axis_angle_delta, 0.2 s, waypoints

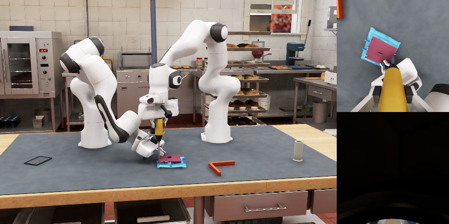R 387 -17 41, 45 78 -43, -86 50 0, 0. L 434 -41 200, 1 1 -100, 35 -94 0, 37. Camera 2123 -259 612, -97 15 -20, 15 99 0

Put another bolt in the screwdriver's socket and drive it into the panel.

right position: 0.0 0.0 -0.2; rotation: -0.54 0.81 -0.24 0.2
left position: 0.0 0.1 -0.1; rotation: -0.93 0.36 0.08 0.5; gripper: 2.7
